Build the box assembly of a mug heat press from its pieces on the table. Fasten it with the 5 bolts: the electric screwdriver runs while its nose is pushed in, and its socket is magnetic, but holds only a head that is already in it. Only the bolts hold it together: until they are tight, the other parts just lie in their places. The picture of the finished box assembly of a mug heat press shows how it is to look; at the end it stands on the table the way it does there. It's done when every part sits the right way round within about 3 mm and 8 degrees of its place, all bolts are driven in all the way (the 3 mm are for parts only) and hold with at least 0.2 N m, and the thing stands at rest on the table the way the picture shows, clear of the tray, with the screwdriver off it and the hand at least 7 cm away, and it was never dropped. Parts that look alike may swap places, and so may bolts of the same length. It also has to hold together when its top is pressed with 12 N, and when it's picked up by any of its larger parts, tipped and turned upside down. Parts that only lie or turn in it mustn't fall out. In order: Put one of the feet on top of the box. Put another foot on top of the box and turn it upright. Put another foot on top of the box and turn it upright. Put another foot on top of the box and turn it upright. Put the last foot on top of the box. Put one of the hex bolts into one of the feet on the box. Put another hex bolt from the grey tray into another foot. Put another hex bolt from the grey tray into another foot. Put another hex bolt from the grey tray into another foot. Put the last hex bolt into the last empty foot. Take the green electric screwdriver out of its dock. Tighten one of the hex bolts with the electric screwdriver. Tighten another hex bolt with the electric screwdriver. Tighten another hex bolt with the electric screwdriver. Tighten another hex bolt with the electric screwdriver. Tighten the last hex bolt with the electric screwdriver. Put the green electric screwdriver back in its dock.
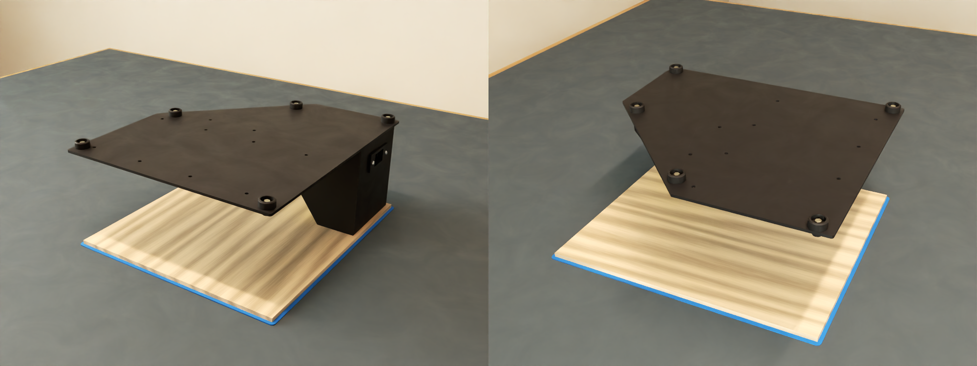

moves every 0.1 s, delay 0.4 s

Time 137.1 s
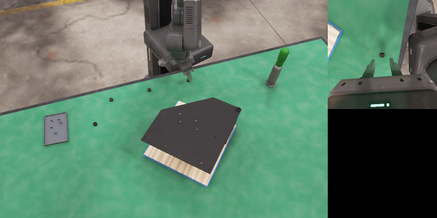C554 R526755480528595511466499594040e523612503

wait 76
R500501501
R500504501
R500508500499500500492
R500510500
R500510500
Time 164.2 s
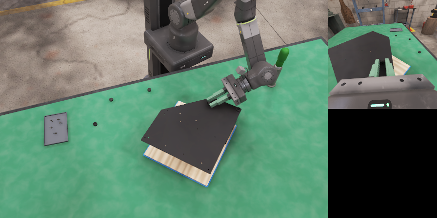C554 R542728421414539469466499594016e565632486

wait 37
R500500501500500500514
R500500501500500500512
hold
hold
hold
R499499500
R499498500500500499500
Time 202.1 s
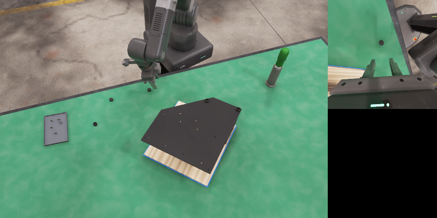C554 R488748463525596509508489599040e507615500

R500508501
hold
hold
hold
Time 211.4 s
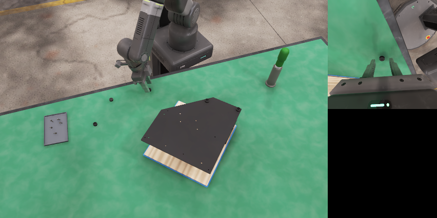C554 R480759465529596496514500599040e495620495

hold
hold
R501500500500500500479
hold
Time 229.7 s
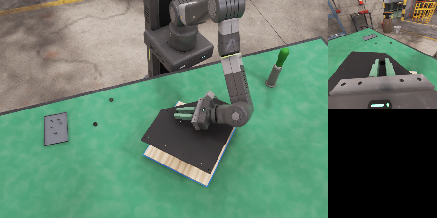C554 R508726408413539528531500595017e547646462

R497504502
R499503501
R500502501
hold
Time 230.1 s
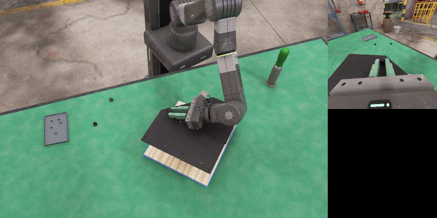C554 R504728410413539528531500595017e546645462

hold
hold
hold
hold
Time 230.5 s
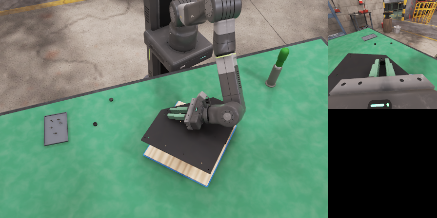C554 R504729410413539528530500595017e545646461

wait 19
R500499501500500500514
R500499501500500500511
hold
hold
hold
R500498501499500499500
R500497501498500496500
R500496502496500490500
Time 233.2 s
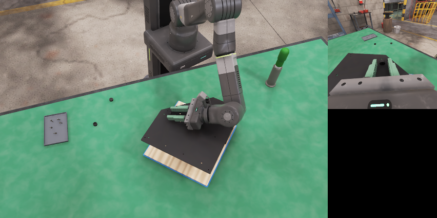C554 R504729410413539528530499595029e545646461

R499497502495500484500
R499498502493500479500
R499498501492501476500
R500498501491500474500
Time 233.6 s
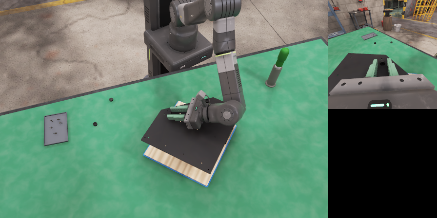C554 R504729410414544528531500595028e545645462

R500498501491500473500
R500498502491500473500
R500499501491500473500
R500498501491500474500
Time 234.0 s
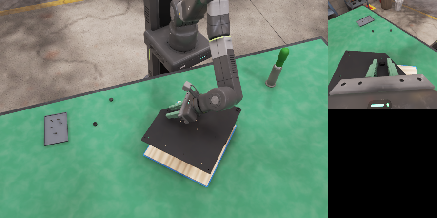C554 R503728410433571522531500595028e539635470

R500498500491500476500
R500498501492500478500
R499499501493500480500
R499499501494500482500
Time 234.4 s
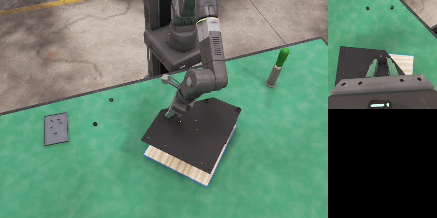C554 R503728410466593511531500595028e530625480

R499500501495500484500
R500500502496500486500
R500500502496500488500
R500500501496500490500
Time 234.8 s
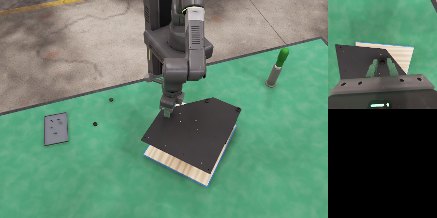C554 R503728410497600501531500595028e522621486

R499500501497500492500
R500501501
R500503501
hold
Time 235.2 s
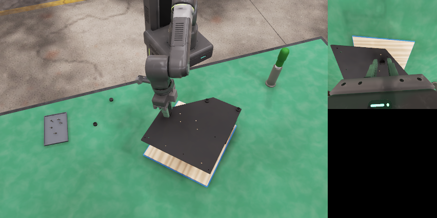C554 R502728410517598495531500595028e516620488

hold
hold
hold
hold
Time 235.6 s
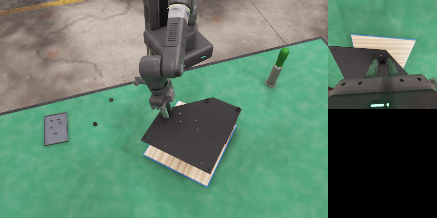C554 R502729410522597493531500595028e514620488

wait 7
R501500502500500499500
hold
R500499501
hold
hold
hold
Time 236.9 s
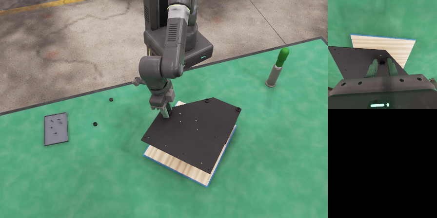C554 R502730410523597493531500595028e514620488

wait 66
R502501501
R503503500500499500500
R502503500
R501502500
hold
hold
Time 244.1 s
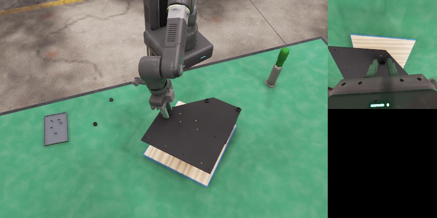C554 R502730410523597493531500595028e514620487

R500499501500499500483
hold
hold
hold
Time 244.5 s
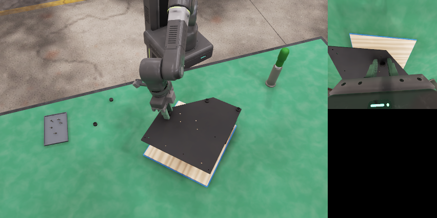C554 R503731410523597493530499595028e514621486

hold
hold
hold
hold
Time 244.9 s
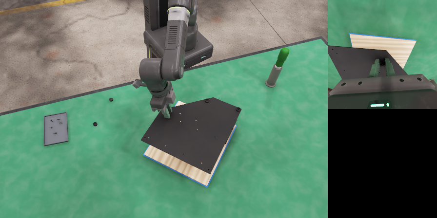C554 R503731410523597494529499596017e514621486

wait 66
R500498501500500501500
R500495501500500502500
R500492502501500505500
R500492502503500512500
R499493503506501519500
R499494505508501523500
R497496506508500526500
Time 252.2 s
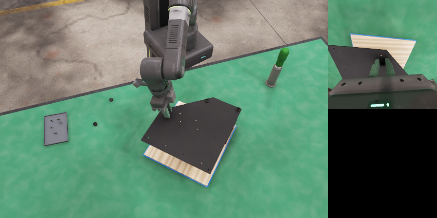C554 R503729410520598494529500596017e515620487

R497497506509500527500
R497497506509500527500
R497497507509500527500
R498498507508500527500
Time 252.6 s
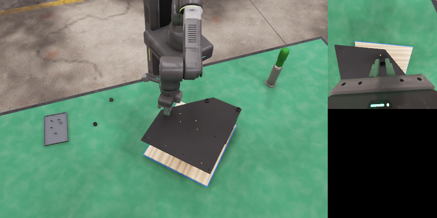C554 R502727411488599504530499595017e523621487

R498498506508500526500
R498499506508500525500
R498500505507500523500
R499501504506500520500
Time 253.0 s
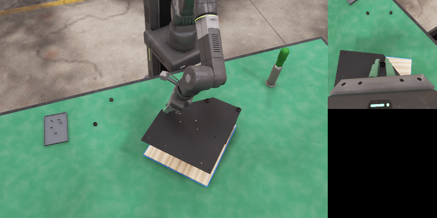C554 R501726413450585516530499595017e531625480

R500502503506501518500
R500502503505501516500
R500502502504500513500
R500502502504500511500
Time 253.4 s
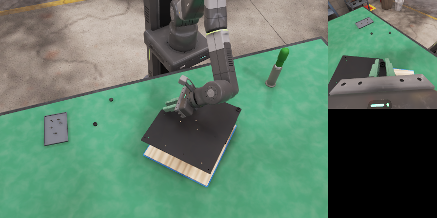C554 R500726415425562524530500595017e538633472

R500504501503500508500
R500506500502500505500
R500505501
R500503501
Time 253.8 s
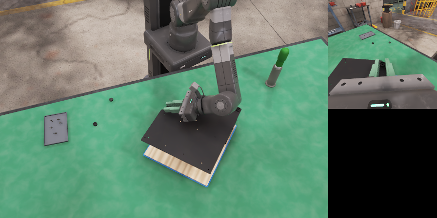C554 R500727415415545527531500595017e542638467

R500501501
hold
hold
hold
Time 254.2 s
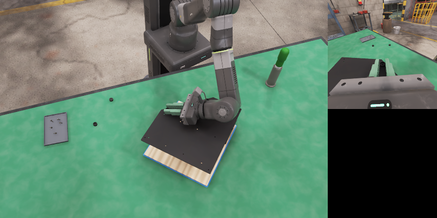C554 R500729415412539528531500595017e544643463

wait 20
R500500501499500499515
R500500501499500499509
R500500501500500500500
hold
hold
hold
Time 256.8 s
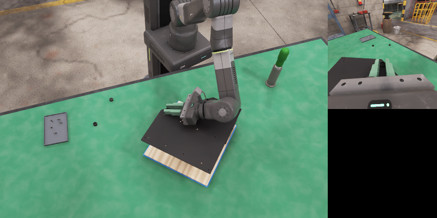C554 R500729415413539528531500595017e544643463

hold
hold
hold
hold
hold
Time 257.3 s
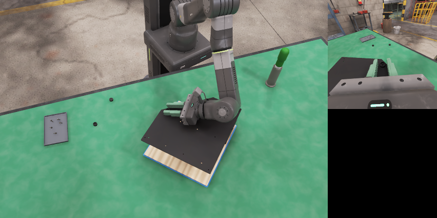C554 R500729415412539528531500595026e544643463

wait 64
R500498501
R501493501
R500486502500500499514
R495478505502501497500
R487478511506502493500
R476490518512505484500
R469503522516506477500
R468511523516506472500
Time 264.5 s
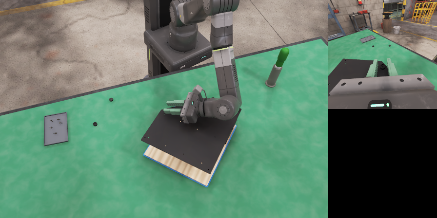C554 R500724416413540529531498595026e542640466

R470515523514505470500
R470516523510504469500
R469517522506502468500
R468517522503501467500
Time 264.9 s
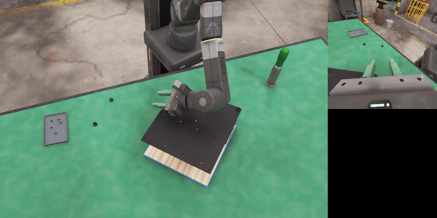C554 R489723423428554543534473590040e534635469

R467518522499500466500
R467519521494498467500
R466518520489497469500
R465518520485497472500
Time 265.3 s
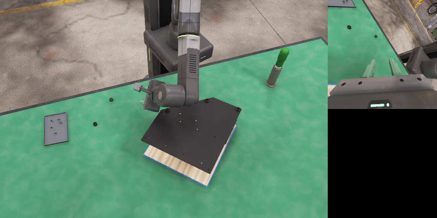C554 R476731432460573555519447583040e519632470

R464518519481496475500
R464518518478495479500
R466518516478495484500
R469518514480496489500
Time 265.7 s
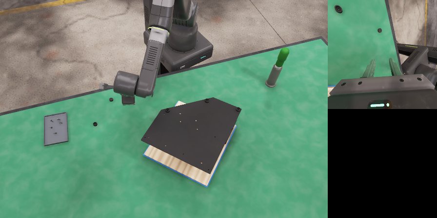C554 R459740442503590544489457589040e497630477

R474518512484497494500
R481517509491499497500
R489515506496500499500
R496512503
